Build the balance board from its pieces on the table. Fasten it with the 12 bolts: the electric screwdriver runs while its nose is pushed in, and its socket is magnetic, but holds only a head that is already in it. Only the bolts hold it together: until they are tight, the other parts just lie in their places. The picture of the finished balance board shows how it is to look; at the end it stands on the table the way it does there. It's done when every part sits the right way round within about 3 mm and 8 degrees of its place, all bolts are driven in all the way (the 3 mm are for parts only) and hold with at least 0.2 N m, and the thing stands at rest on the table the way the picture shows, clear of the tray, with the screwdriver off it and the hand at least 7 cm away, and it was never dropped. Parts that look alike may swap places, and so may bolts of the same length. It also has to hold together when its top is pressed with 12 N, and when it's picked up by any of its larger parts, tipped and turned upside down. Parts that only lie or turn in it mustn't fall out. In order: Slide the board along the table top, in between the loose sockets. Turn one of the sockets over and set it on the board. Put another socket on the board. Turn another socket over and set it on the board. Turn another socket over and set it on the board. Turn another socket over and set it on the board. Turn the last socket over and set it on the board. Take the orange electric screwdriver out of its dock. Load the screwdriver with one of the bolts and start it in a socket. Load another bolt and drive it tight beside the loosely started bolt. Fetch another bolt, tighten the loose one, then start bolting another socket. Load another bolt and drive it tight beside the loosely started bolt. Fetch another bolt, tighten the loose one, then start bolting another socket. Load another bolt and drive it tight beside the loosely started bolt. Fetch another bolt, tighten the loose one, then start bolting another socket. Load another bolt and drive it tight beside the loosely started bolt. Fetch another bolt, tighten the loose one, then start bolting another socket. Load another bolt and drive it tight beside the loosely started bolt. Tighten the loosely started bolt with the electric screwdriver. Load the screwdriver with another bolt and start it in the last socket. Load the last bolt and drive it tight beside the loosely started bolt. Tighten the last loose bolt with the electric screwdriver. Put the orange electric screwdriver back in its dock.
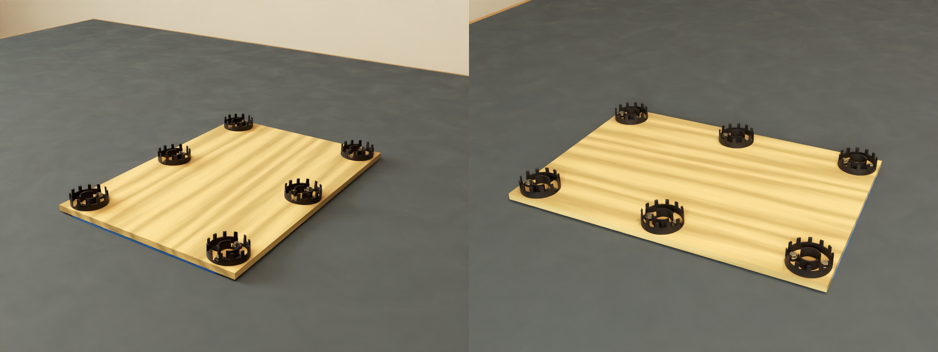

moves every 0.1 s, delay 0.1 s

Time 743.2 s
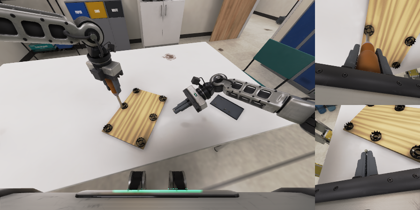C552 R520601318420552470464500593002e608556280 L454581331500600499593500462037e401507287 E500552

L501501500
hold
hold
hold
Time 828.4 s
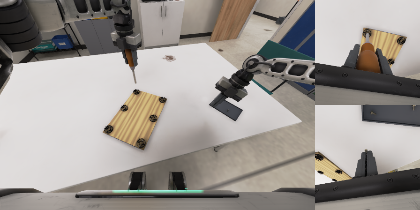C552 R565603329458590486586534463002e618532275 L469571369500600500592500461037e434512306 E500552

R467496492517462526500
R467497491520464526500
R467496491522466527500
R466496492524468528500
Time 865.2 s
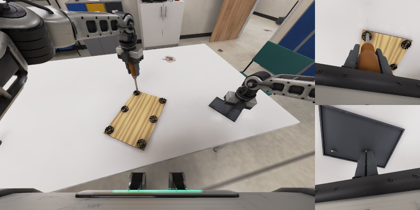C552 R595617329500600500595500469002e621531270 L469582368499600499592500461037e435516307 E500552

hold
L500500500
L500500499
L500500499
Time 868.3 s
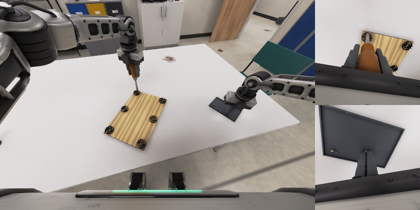C552 R595617329500600500595500469002e621531270 L470584369499600499592500461037e435517307 E500552

R500496500 L500501500
R498492499500498501500 L500502500
R494489499499495503500 L500503500
R487485498498490506500 L500504500
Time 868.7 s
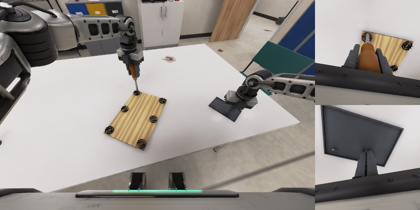C552 R595615329499600500595501470002e622530269 L469584369499600499592500461037e435518307 E500552

R480482497497483510500 L500506500
R471481497498476515500 L500506500
R462482495499469520500 L500506501
R457484494501466523500 L500506500
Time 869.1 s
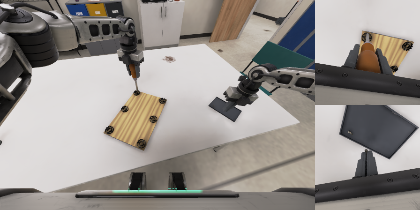C552 R586607328485599495599515494002e622529269 L469585369499600499592500461037e435518308 E500552

R455486493504465525500 L500505500
R453489493507465527500
R453492494509467528500e493510511
R454494495512469529500 L500505500
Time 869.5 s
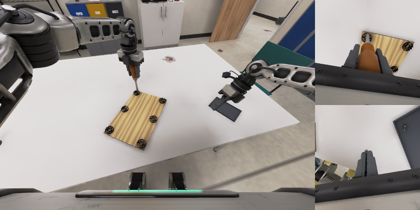C552 R566601325455588484576547545002e620532272 L469586369499600499592500461037e436518308 E500552

R454494495515471530500
R455497493517473531500
R456500493520475531500
R457502494522478532500 L500505500
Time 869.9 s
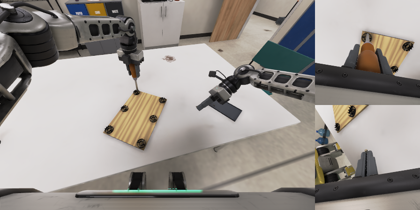C552 R546598322429566474523556580002e616539276 L469585369499600499592500461037e435518308 E500552

R458505495523481532500
R462507496522485530500 L500505500
R468507497520489527500
R476506498516493521500
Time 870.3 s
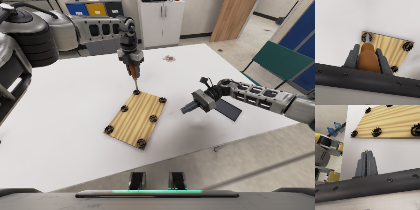C552 R526600320412534468473520594002e606557280 L469585369499600499592500461037e435518308 E500552

R483505499511496514500
R491503500507498508500 L500505500
R497501500
L500505500
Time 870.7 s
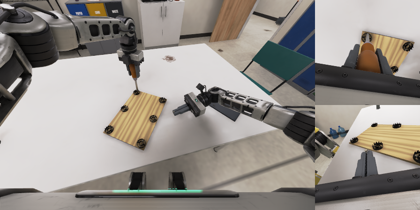C552 R519602319408521467466500594002e602562280 L469585369499600499592500461037e435518308 E500552

hold
hold
hold
hold
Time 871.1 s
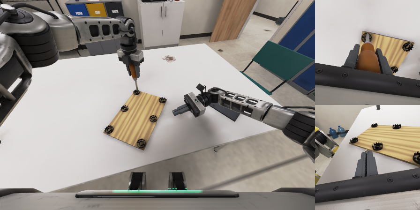C552 R519602319408522467466500594002e602562280 L469585369499600499592500462037e435518308 E500552

hold
hold
hold
L500496500
L500481500
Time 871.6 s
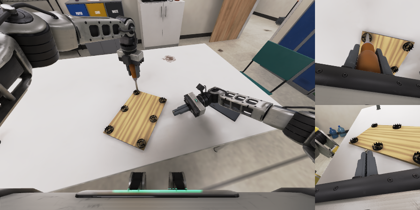C552 R519602319408522467466500594002e602562280 L469585369499600499592500461037e435518308 E500552

L500473500
L500473500
L500485500
L501494500
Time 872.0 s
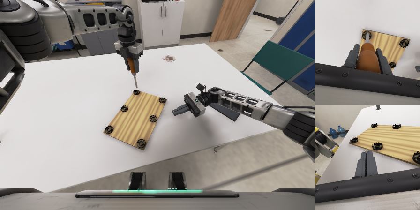C552 R519602319408522467466500594002e603562280 L469575369499600499592500461037e435513307 E500552

hold
hold
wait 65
L501498499
L505496495
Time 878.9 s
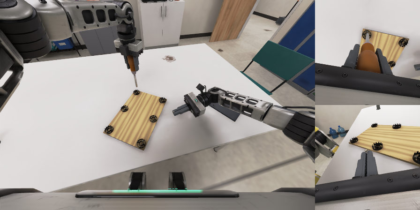C552 R519602319408522467466500594002e602562280 L470575369499600499592500461037e435513307 E500552

L510493489500498500500
L516489483500497500500
L522487477500496499500
L528486471500496499500e498481495
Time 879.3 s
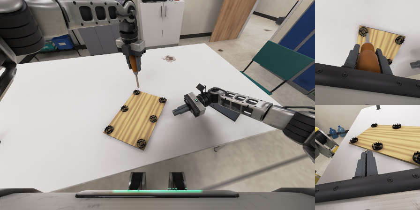C552 R519602319408522467466500594002e603562280 L475572363500600499593500464037e433508305 E500552

Re501497502 L531486467500495500500
L534487466500495500500
L534488466500495500500
L534488466500495500500
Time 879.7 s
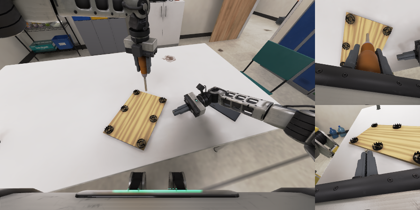C552 R519602319408522467466500594002e603561280 L487567350500600499595500470037e434502304 E500552

L534490467500495500500
L535493467500495499500
L534496467499495499500
L532499466499495500500
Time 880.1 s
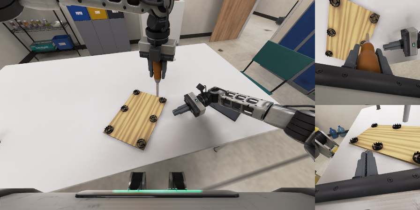C552 R519602319408522467466500594002e603561280 L505563334500600500598500478037e442496302 E500552

L530501469500496500500
L525502474500497500500
L518502481500498500500
L511501489
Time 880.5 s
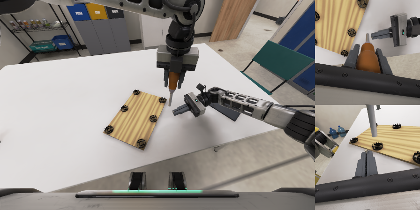C552 R519602319408522467466500594002e603561280 L517564321500600499599500484037e449494301 E500552

L505500495
hold
L501499500
L501499500
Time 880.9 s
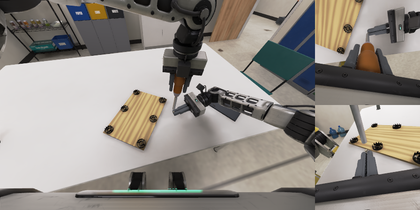C552 R519602319408522467466500594002e603561280 L519564319500600500599500484037e451494301 E500552

L501500499500499500500
hold
hold
hold
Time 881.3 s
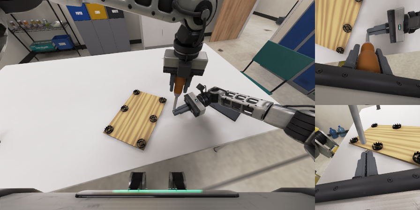C552 R519602319408522467466500594002e603561280 L519564319500600500599500485037e451494301 E500552

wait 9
L500501500500499500500
L501504501500497500500
L502506500500496500500
L502505499500496500500
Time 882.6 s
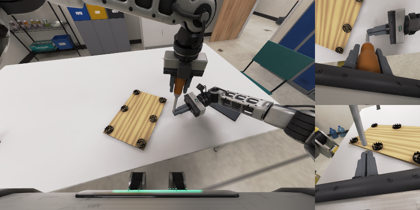C552 R519602319408522467466500594002e603561280 L519565319500600500599500488037e451494301 E500552

L501504499
L500503500
L500502500
L500501500
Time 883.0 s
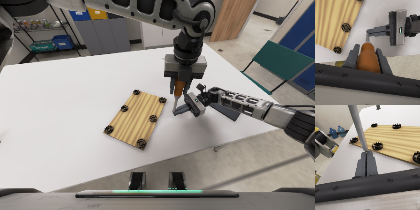C552 R519602319408522467466500594002e603561280 L520567319500600500600500491037e452495301 E500552

L500501500
hold
L500500500500498500500
L500500500500496500500
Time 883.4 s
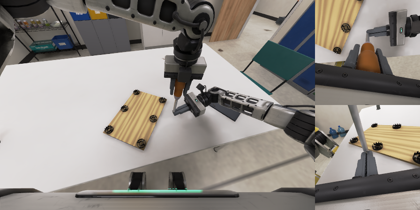C552 R519602319408522467466500594002e603561280 L520568319500600499600500492037e452495302 E500552

L500500500500494500500
L500500501500493500500
L499499500500494500500
L498500499500494500500
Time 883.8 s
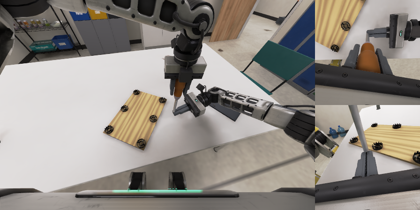C552 R519602319408522467466500594002e603561280 L520568319500600499600500500037e452495302 E500552

L499500499500493500500
L501499500500493500500
R500499500 L501499500500493500500
L501499500500493500500
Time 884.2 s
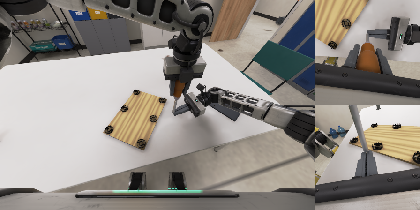C552 R519602319408522467466500594002e603561280 L520568319500600499599500511037e452494301 E500552

L500499500500494499500
L500499500500494499500
L500499500500499499500
L501499500500504500500
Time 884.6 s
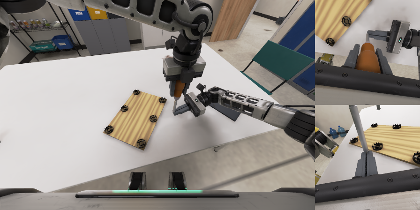C552 R519601319408522467466500594002e603561280 L519569319501600499598500519037e452494301 E500552

hold
hold
L500499500500501499500
hold
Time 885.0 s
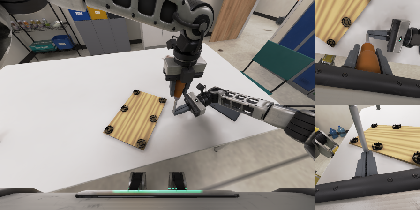C552 R519601319408522467466500594002e603561280 L520569319500600499599500516037e453494301 E500552

hold
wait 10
R499501500500500500514
R499501500500500500507
R500500500
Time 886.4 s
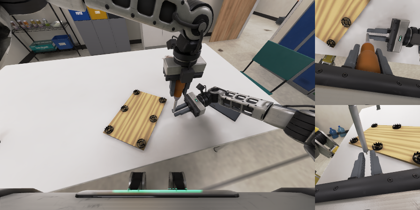C552 R519602319408522467466500594013e603561280 L520569319501600499599499515037e452494301 E500552

R502500500 L499497500
R503500501 L498495499e499494498
R507498503498501497500 L492492498500501500500
R513496506494501493500 L483490498500503500500
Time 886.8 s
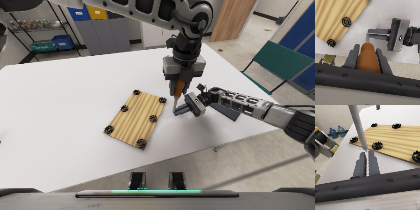C552 R520602319408522467466501594007e603561280 L519567319501600500599499515037e452493301 E500552

R521495509487502485500 L472489496500506500500
R527494513480503476500 L463488493500508500500
R535494516474507467500 L456490492500509500500
R540494518470511460500 L452494493500510501500
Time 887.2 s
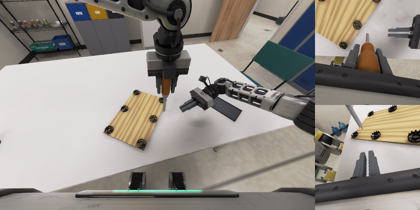C552 R531600324415539463475532592007e605554283 L505563316501600500600499505037e440490299 E500552

R537495516474512463500 L449500492499511501500
R529498513481511471500 L447504492499511500500
R523500511485510475500 L448506492500510500500e452505481
R522500511487510476500 L449507492500510501500
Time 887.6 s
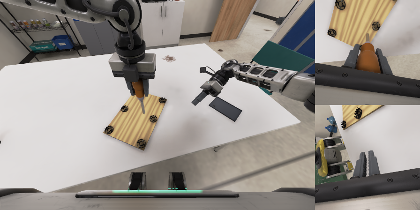C552 R546598331435563458516565574007e604541289 L482564313501600499599499489037e418490294 E500552

R523500511488511476500 L450510492500511501500
R524501511489512476500 L451514492500511500500
R523502510490512476500 L453517492500510500500
R524503510490512476500 L456519492499510501500e467517474
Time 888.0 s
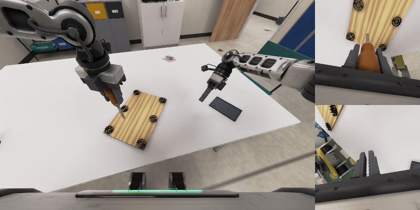C552 R557598336456577455556563553007e599535294 L458570309501600500596499471037e394498280 E500552

R530506514490517469500e479489515 L463517493499508501500
R539510518489523459503 L472514496500506500500
R540513517491524459500 L483511498500504500500
R534516512495521464500 L492508499500502501500
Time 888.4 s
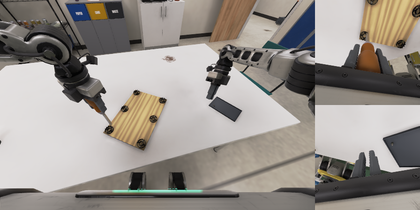C552 R571602342482585451591534526010e590532300 L446577307501600499592499462037e386503273 E500552

R526518505498515473500
R516518499499509484500 L500500500
R509515496500504492500 L500500500
R503510495 L500501500
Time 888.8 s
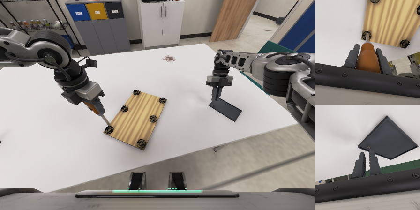C552 R580609343502586450600500505010e581537303 L444579307500600499592500461037e384505272 E500552

R501505496
hold
hold
R500500500
hold
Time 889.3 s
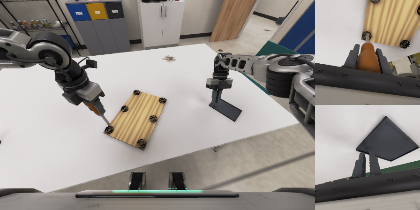C552 R581611342503587450600500505010e582537303 L444579307500600499592500461037e384505272 E500552

hold
hold
hold
hold
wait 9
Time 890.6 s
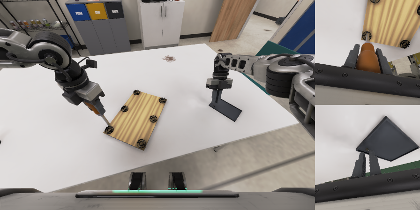C552 R581611342503587450600500505010e582537303 L444579307500600499592500461037e384505272 E500552

hold
hold
hold
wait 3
R500501499 L500500500
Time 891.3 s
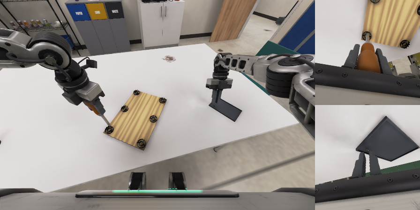C552 R581611342503587450600500505010e582537303 L444579307500600499592500461037e384505272 E500552

R500504498500501500500 L500502499
R501506497500502500500 L500503499
R501508495500502500500 L500503499
R501508495 L500503500e498508500
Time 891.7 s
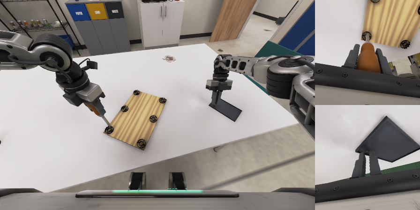C552 R581613341502587450600500503010e583538302 L444580307500600499592500461037e384505273 E500552

R500506497 L500503500
R500503499 L500503500
L500502500
L500502500
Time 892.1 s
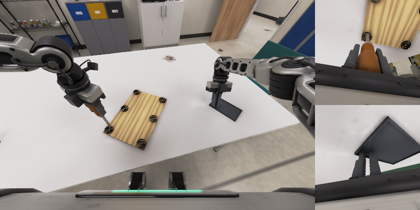C552 R581614340502587450600500503010e584538302 L444581307500600499592500461037e384507273 E500552

hold
L500500500
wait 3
L500500500
hold
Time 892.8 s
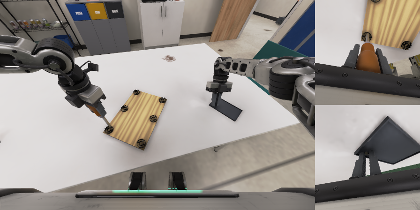C552 R581614340502587450600500503010e584538302 L444582307500600499592500461037e384507273 E500552

L500500500
L500500500
L500500500
hold
hold
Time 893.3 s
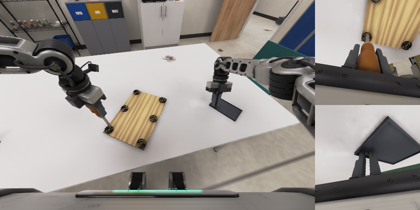C552 R581614340502587450600500503010e584538302 L444582307500600499592500461037e384508273 E500552

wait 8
R500500500500500500503 L500500500
R500500500500500500503
R500500500500500500495 L500501499
hold
hold
